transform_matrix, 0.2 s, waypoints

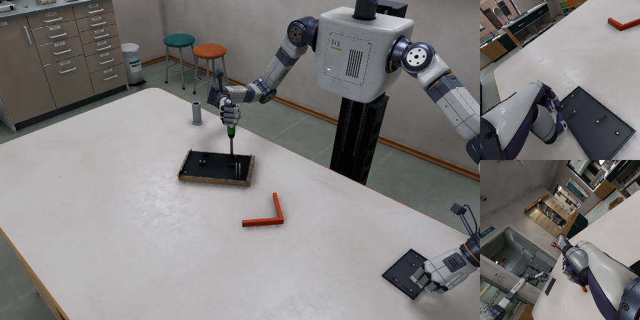R 464 -166 246, -18 98 5, 98 18 5, 0, tips 54 100 78, 23 34 61, 5 29 63, -11 31 69, -28 41 75. L 540 523 39, -10 -22 -97, -91 42 0, 1, tips 17 -35 106, 19 -59 108, 7 -43 74, -10 -40 66, -21 -39 60. Base. Camera 1298 573 856, -59 -55 -59, -68 74 0
right matrix: -0.038 0.983 -0.179 0.464 -0.055 0.177 0.983 -0.166 0.998 0.048 0.048 0.246; gripper: 0.000; thumb: 0.054 0.100 0.078; index: 0.023 0.034 0.061; middle: 0.005 0.029 0.063; ring: -0.011 0.031 0.069; little: -0.028 0.041 0.075
left matrix: -0.409 -0.907 -0.098 0.540 -0.880 0.420 -0.222 0.523 0.243 -0.004 -0.970 0.039; gripper: 0.001; thumb: 0.017 -0.035 0.106; index: 0.019 -0.059 0.108; middle: 0.007 -0.043 0.074; ring: -0.010 -0.040 0.066; little: -0.021 -0.039 0.060
base: 0.000 0.000 0.000

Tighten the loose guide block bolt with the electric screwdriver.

right matrix: -0.026 0.986 -0.166 0.466 -0.070 0.164 0.984 -0.166 0.997 0.037 0.065 0.237; index: 0.022 0.035 0.061; middle: 0.005 0.032 0.059; ring: -0.011 0.033 0.066; little: -0.028 0.042 0.074
left matrix: -0.409 -0.907 -0.099 0.540 -0.880 0.421 -0.221 0.523 0.242 -0.004 -0.970 0.038; thumb: 0.017 -0.036 0.106; little: -0.021 -0.039 0.059
